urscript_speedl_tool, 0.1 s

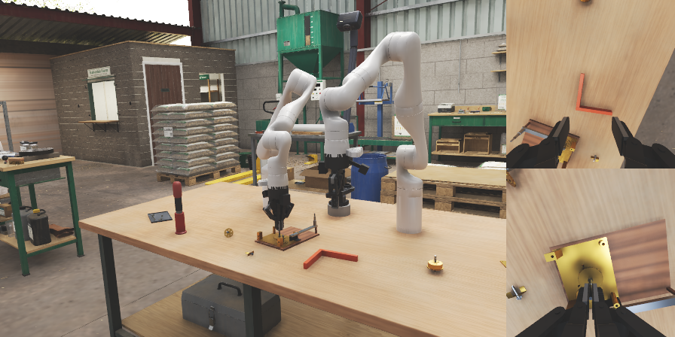R 73 465 1420, -1 100 0, 86 1 51, 4. L 246 326 1208, 0 100 0, -39 0 -92, 60. Camera 1297, -1 18 98, 100 5 0

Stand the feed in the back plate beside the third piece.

speedl(in_tool([0.000, 0.000, 0.000, 0.00, 0.00, 0.00]), a=5) # right
rq_move(200) # right
speedl(in_tool([0.000, 0.000, 0.000, 0.00, 0.00, 0.00]), a=5) # left
rq_move(77) # left
